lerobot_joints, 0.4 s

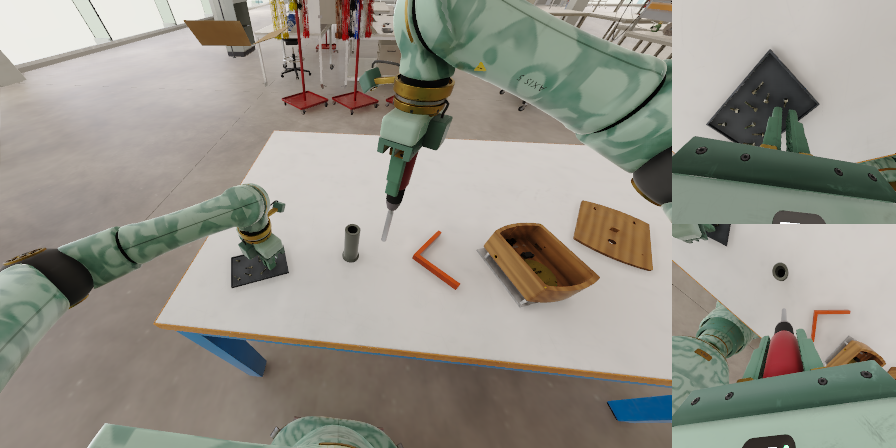R joints 107 20 -74 91 149 -137 65, 493 -68 1066, 0 0 -100, 87 -49 0, 35. L joints 64 43 -68 103 100 -112 -123, 480 214 790, -1 0 -100, -56 -83 0, 8. Torso joints 265. Base. Head 6 48. Camera 176 8 1298, 67 6 -74, 10 -100 0
{"right_j1.pos": 107.1, "right_j2.pos": 20.0, "right_j3.pos": -74.5, "right_j4.pos": 91.4, "right_j5.pos": 148.8, "right_j6.pos": -137.4, "right_j7.pos": 64.8, "right_grip.pos": 32, "left_j1.pos": 64.1, "left_j2.pos": 42.7, "left_j3.pos": -67.9, "left_j4.pos": 102.8, "left_j5.pos": 100.3, "left_j6.pos": -111.8, "left_j7.pos": -123.3, "left_grip.pos": 7, "t1.pos": 264.8, "forward.pos": 0.0, "left.pos": 0.0, "turn_left.pos": 0.0, "pan.pos": 5.5, "tilt.pos": 47.7}

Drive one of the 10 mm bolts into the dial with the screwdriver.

{"right_j1.pos": 107.2, "right_j2.pos": 20.0, "right_j3.pos": -74.5, "right_j4.pos": 91.4, "right_j5.pos": 149.0, "right_j6.pos": -137.4, "right_j7.pos": 64.9, "right_grip.pos": 23, "left_j1.pos": 62.8, "left_j2.pos": 42.3, "left_j3.pos": -67.4, "left_j4.pos": 101.9, "left_j5.pos": 98.4, "left_j6.pos": -110.9, "left_j7.pos": -131.9, "left_grip.pos": 8, "t1.pos": 264.9, "forward.pos": 0.0, "left.pos": 0.0, "turn_left.pos": 0.0, "pan.pos": 5.5, "tilt.pos": 47.7}
